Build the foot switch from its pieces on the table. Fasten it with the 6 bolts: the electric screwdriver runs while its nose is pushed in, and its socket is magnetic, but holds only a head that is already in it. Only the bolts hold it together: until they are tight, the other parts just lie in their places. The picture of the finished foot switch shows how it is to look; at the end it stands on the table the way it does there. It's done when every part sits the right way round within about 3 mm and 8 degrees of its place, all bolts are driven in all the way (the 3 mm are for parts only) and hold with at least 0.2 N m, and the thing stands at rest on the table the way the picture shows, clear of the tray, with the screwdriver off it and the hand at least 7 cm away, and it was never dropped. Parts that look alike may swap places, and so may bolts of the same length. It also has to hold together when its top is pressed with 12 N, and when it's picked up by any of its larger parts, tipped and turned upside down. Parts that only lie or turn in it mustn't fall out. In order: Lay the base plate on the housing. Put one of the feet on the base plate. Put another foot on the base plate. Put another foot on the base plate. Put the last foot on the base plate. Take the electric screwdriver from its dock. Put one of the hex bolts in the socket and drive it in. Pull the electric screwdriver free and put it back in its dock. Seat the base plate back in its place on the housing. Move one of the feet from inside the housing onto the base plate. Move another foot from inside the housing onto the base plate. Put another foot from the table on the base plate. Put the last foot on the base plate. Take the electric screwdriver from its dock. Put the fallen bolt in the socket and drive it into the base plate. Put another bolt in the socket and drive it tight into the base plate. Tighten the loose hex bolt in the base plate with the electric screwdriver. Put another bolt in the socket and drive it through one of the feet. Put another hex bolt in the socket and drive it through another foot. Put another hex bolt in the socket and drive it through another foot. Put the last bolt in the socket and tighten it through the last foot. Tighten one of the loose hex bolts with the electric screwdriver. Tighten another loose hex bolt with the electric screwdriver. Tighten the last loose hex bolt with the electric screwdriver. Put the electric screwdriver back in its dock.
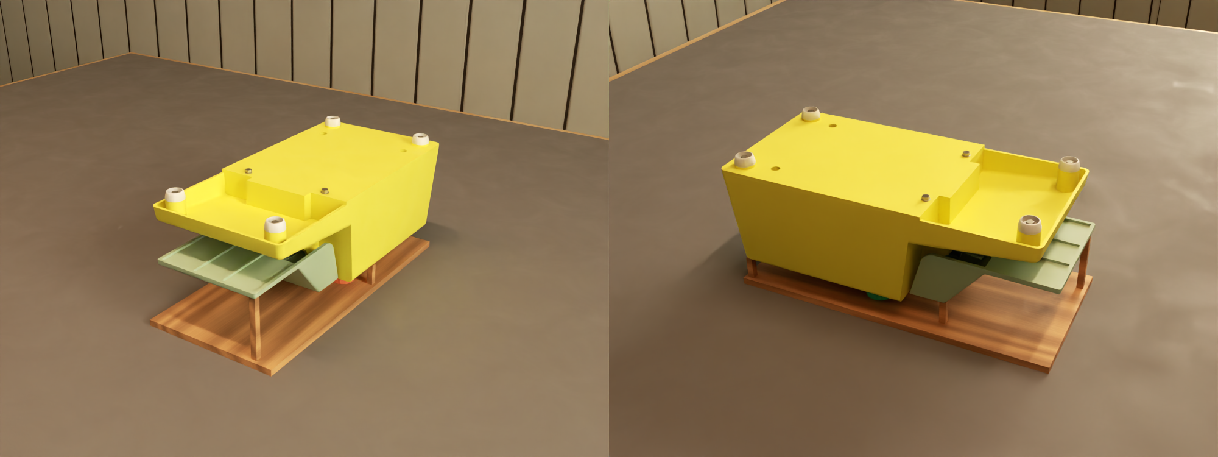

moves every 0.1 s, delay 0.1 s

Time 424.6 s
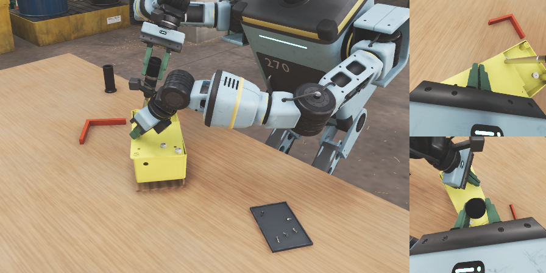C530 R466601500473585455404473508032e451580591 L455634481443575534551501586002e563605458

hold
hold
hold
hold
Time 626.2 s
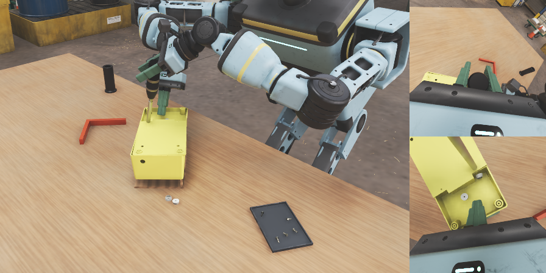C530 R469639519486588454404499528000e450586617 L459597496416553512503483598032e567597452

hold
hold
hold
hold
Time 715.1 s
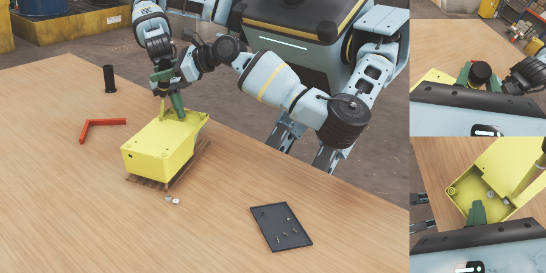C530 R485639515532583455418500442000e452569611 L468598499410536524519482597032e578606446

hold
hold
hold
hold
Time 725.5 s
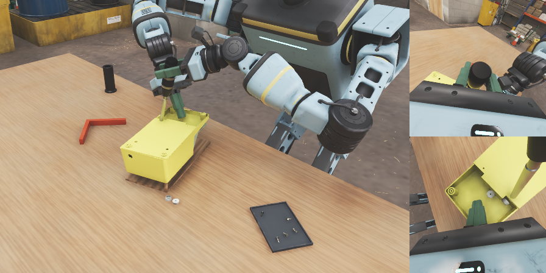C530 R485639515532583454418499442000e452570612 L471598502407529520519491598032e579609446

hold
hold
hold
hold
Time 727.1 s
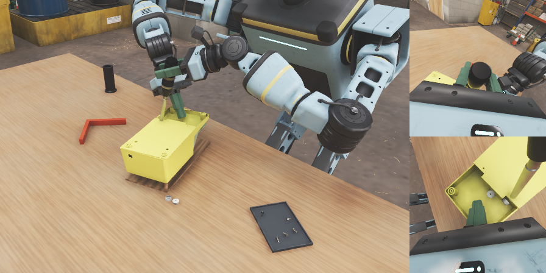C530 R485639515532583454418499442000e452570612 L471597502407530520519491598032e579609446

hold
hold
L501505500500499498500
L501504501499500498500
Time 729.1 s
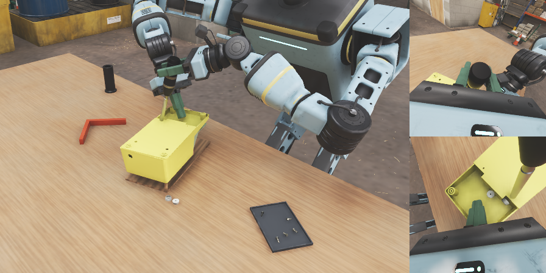C530 R485639515532583454418499442000e452570612 L472597503406528519518497598032e579610446

hold
hold
hold
hold
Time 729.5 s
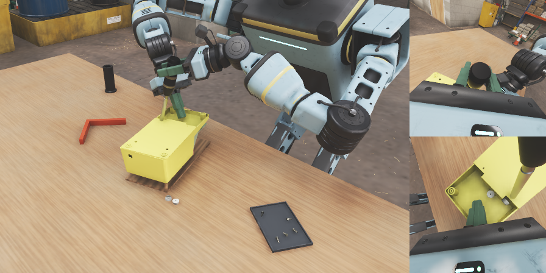C530 R485639515532583454418499442000e452570612 L472597503406528518518497598032e579610446

hold
hold
hold
hold
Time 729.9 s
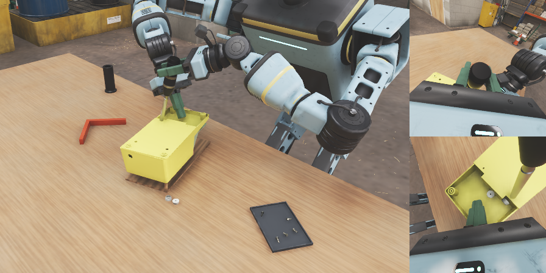C530 R485639515532583454418499442000e452570612 L472597503406528519518497598032e579610446

hold
hold
hold
hold
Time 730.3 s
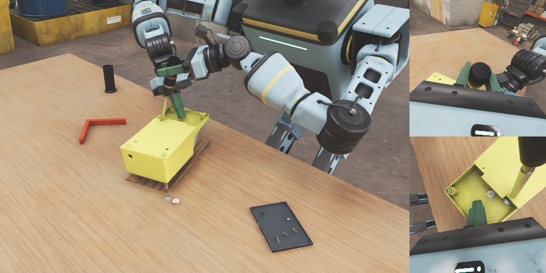C530 R485639515532583454418499442000e452570612 L472597503406528518518496598032e579610446

hold
hold
hold
hold
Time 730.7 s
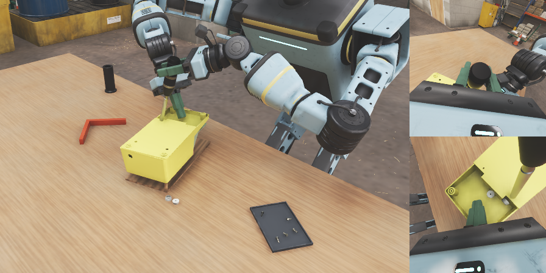C530 R485639515532583454418499442000e452570612 L472597503406528519518497598032e579610446

hold
hold
hold
hold
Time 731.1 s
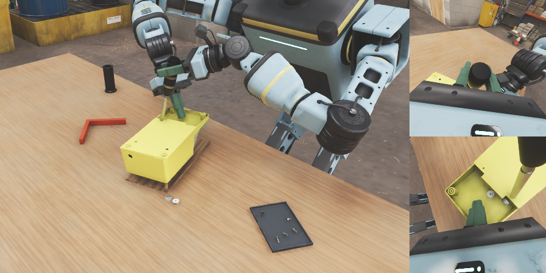C530 R485639515532583454418499442000e452570612 L472597503406529519518496598032e579610446

R499515501 L500504499500500498500
L500504501499499499500
L500504501499499499500
L500504501499500498500
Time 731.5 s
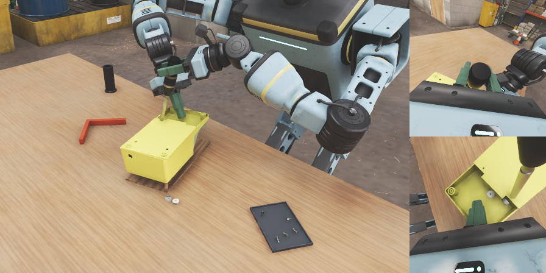C530 R485639515532583454418499442000e452570612 L472597504406528518518498598032e579610447

L500504502498500498500
hold
L500504500
hold
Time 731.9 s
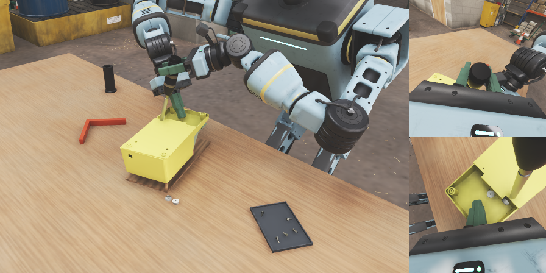C530 R485639515532583454418499442000e452570612 L473597505405528516517500599032e578610447

hold
hold
hold
hold
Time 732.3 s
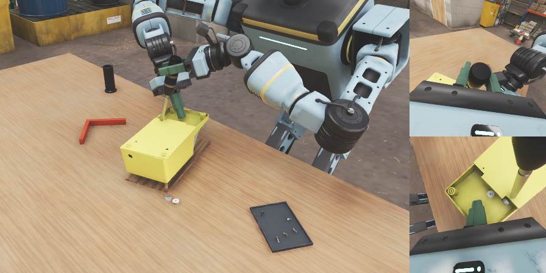C530 R485639515532583454418499442000e452570612 L473597505406528517517500598032e578610447

hold
hold
hold
hold
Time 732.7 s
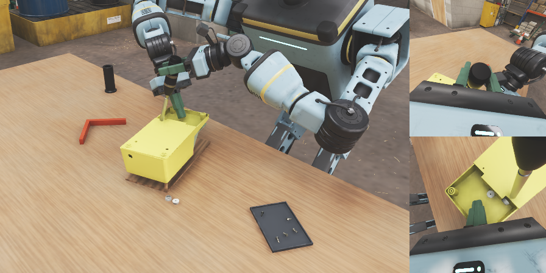C530 R485639515532583454418499442000e452570612 L473597505406528517517500598032e578610447

hold
hold
hold
hold
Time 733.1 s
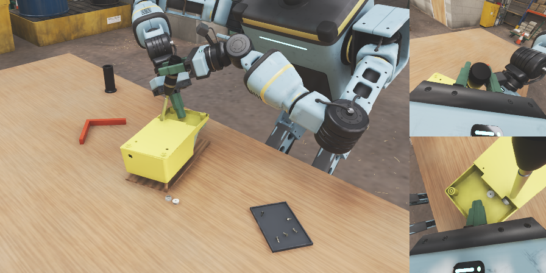C530 R485639515532583454418499442000e452570612 L473597505406528516517500598032e578610447

hold
hold
hold
hold
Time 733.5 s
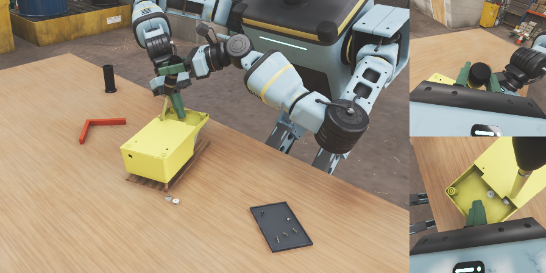C530 R485639515532583454418499442000e452570612 L473597505405528516517500599032e578610447

hold
hold
hold
hold
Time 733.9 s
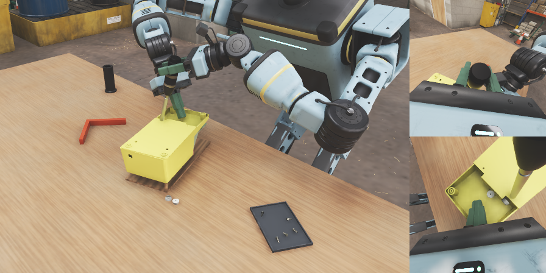C530 R485639515532583454418499442000e452570612 L473597505406528517517500598032e578610447

hold
hold
hold
hold
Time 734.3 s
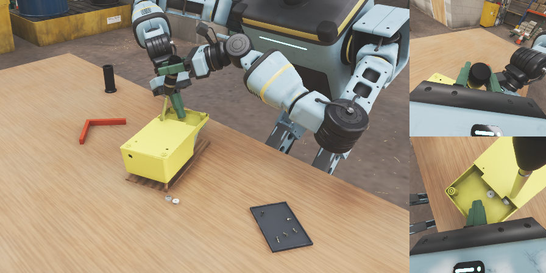C530 R485639515532583454418499442000e452570612 L473597505405528516517501598032e578610447

hold
hold
hold
hold
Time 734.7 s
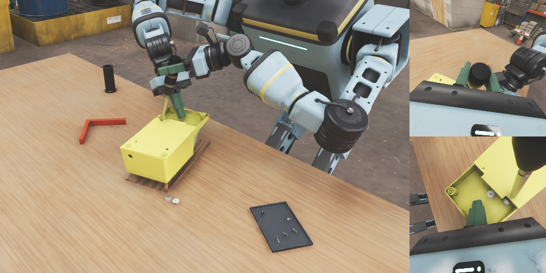C530 R485639515532583454418499442000e452570612 L473597505405528516517501599032e578610447

L500505499500500498500
L500505500
L500504501499500498500
L500504501
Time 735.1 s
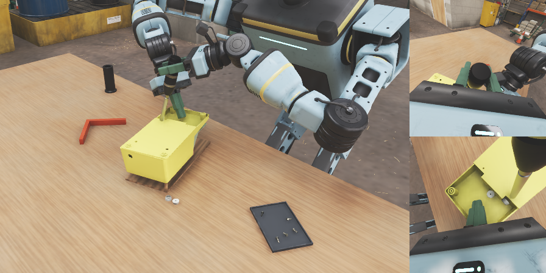C530 R485639515532583454418499442000e452570612 L473597505406529516518502598032e577609447

L500504501498500498500
R500515501 L500505502
L500504501499500498500
L499505500
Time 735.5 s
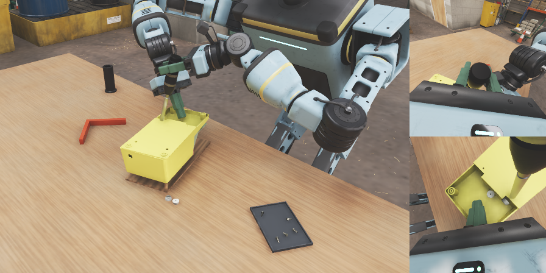C530 R485639515532583454418499442000e452570612 L473597506405528516518504598032e577609447

L499504500
hold
hold
hold
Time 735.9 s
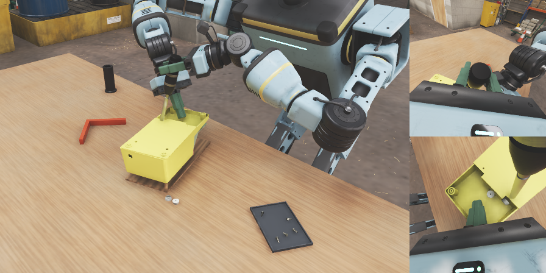C530 R485639515532583454418499442000e452570612 L473597507405528515517505598032e577609448

hold
hold
hold
hold
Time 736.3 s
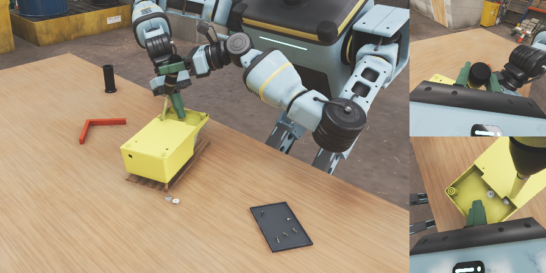C530 R485639515532583454418499442000e452570612 L473597507405528515517505598032e577609448

hold
hold
hold
hold
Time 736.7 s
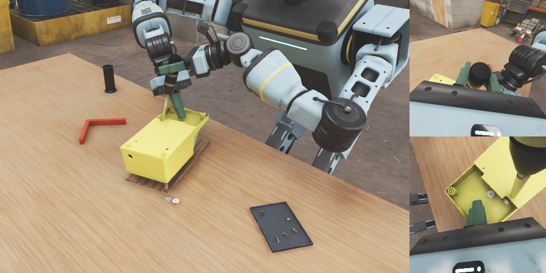C530 R485639515532583454418499442000e452570612 L473597507405528515517505598032e577609448

hold
hold
hold
hold
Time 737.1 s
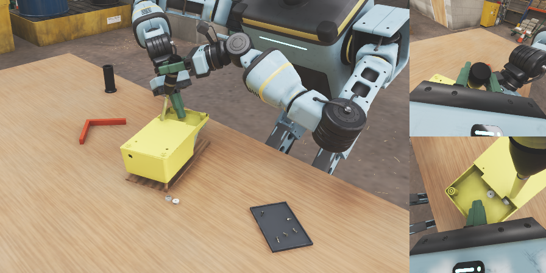C530 R485639515532583454418499442000e452570612 L473597507405528515517505598032e577609448

hold
hold
L500504499500500498500
hold
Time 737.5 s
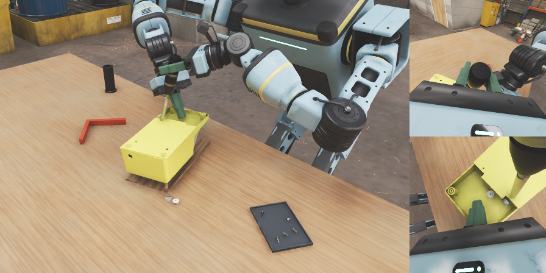C530 R485639515532583454418499442000e452570612 L473597507405529515517505598032e577609448

hold
hold
hold
hold
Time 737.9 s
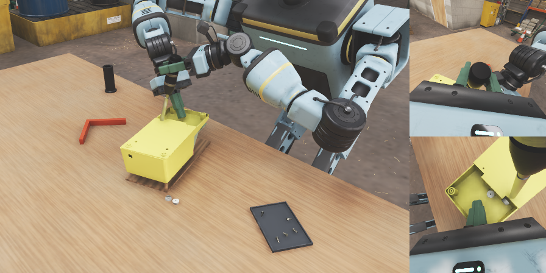C530 R485639515532583454418499442000e452570612 L473597507405529515517505598032e577609448

hold
hold
hold
L500505499
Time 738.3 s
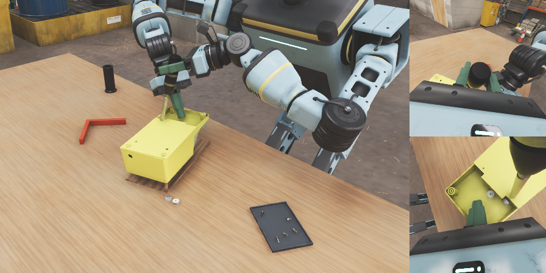C530 R485639515532583454418499442000e452570612 L473597507405529515517505598032e577609448

L499504499
Le499495498
L500504499
hold
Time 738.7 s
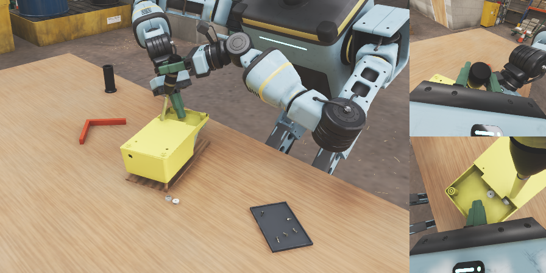C530 R485639515532583454418499442000e452570612 L473597507405528515517505598032e577609447

hold
hold
hold
hold
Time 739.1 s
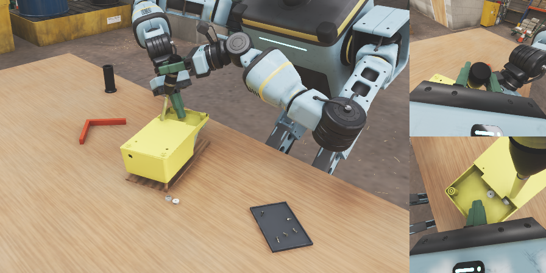C530 R485639515532583454418499442000e452570612 L473597507405529515517505598032e577608447

hold
hold
hold
hold
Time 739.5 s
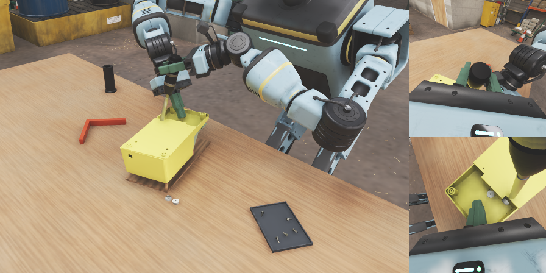C530 R485639515532583454418499442000e452570612 L473597507405528515517505598032e577608447

hold
hold
hold
hold
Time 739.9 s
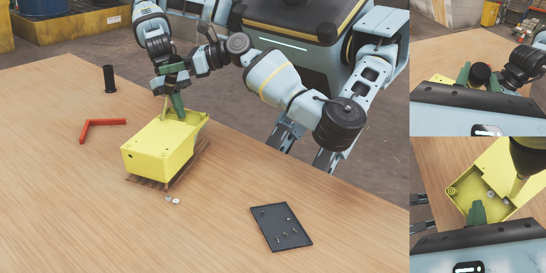C530 R485639515532583454418499442000e452570612 L473597507405529515517505598032e577608447

hold
hold
hold
hold
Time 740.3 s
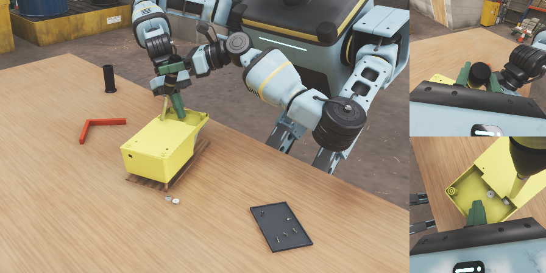C530 R485639515532583454418499442000e452570612 L473597507405529515517505598032e576608447

hold
hold
hold
hold
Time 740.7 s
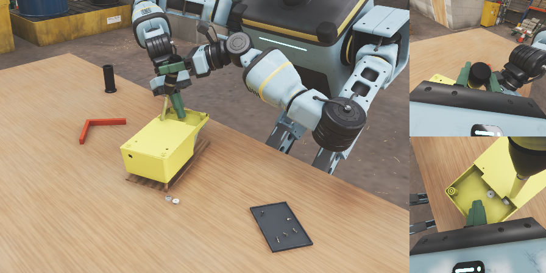C530 R485639515532583454418499442000e452570612 L473597507405529515517505598032e577608447

hold
hold
hold
hold
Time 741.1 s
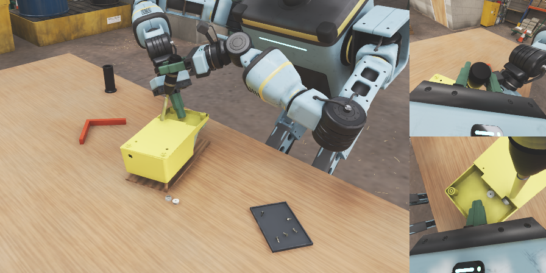C530 R485639515532583454418499442000e452570612 L473597507405529515517505598032e577608447

hold
hold
hold
hold
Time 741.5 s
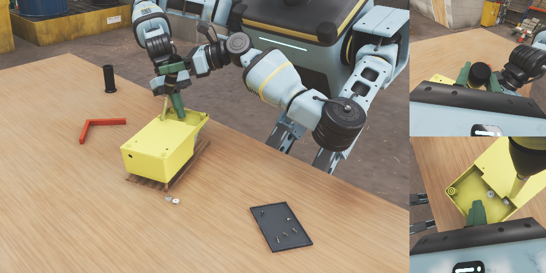C530 R485639515532583454418499442000e452570612 L473597507405528515517505598032e576608447

hold
hold
hold
hold
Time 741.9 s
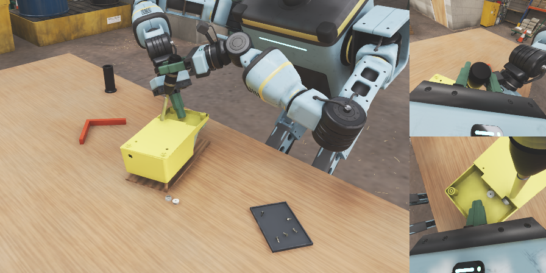C530 R485639515532583454418499442000e452570612 L473597507405528515517505598032e577608447

hold
hold
hold
hold
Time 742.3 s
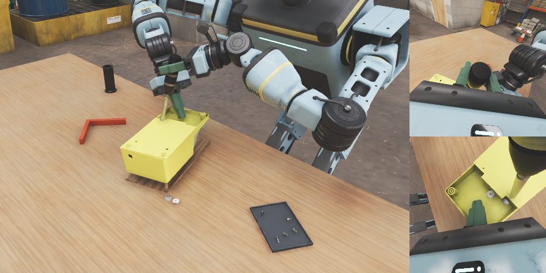C530 R485639515532583454418499442000e452570612 L473597507405529515517505598032e577608447

hold
hold
hold
hold
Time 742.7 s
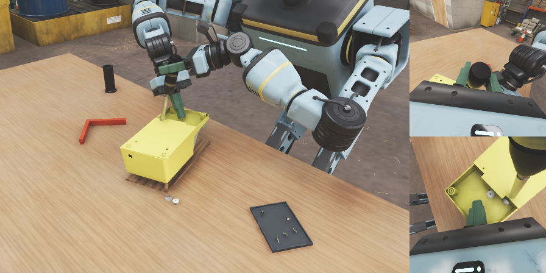C530 R485639515532583454418499442000e452570612 L473597507405529515517505598032e576608447

hold
hold
hold
hold
hold
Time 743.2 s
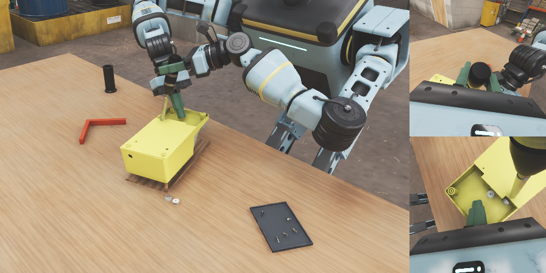C530 R485639515532583454418499442000e452570612 L473597507405529515517505598032e576608447

hold
hold
hold
hold
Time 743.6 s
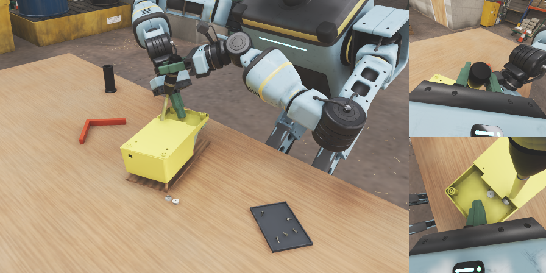C530 R485639515532583454418499442000e452570612 L473597507405529515517505598032e576608447

hold
hold
hold
hold
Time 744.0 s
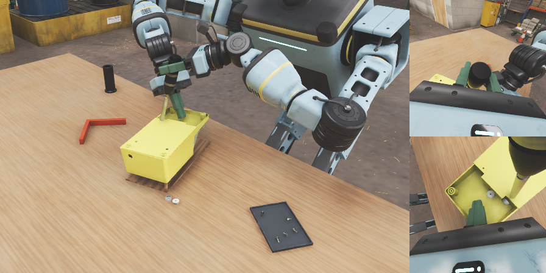C530 R485639515532583454418499442000e452570612 L473597507405529515517505598032e576608447

hold
hold
hold
hold
